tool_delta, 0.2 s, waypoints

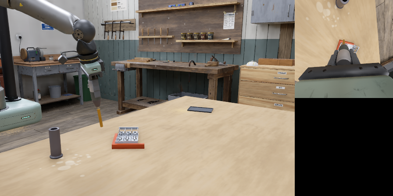R -192 185 947, 8 96 27, -44 -21 87, 36. Base. Camera 430, 0 22 98, 100 0 0

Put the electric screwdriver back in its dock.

R531514479505506495490 B500500500
